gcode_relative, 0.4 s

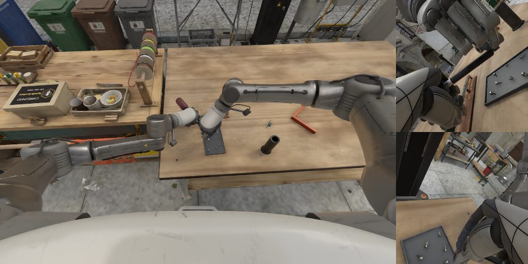R 484 -51 72, 3 3 -100, -64 77 0, 0, tips 19 45 122, 20 57 123, 7 48 67, -11 46 60. L 585 9 36, 41 -26 -88, -40 81 -43, 0, tips 23 -67 114, 22 -45 68, 5 -43 69, -10 -39 64. Base. Head 0 58. Camera 125 0 685, 53 0 -85, 0 -100 0

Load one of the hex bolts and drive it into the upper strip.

T1 G91 G1 X1.6 Y1.8 Z1.8
T1 M100 (thumb) 1.1 -1.7 0.9
T1 M100 (index) 0.0 1.0 1.2
T1 M100 (middle) 0.0 0.0 2.1
T1 M100 (ring) 0.0 0.8 1.4
T2 M100 (middle) 1.1 0.1 0.0
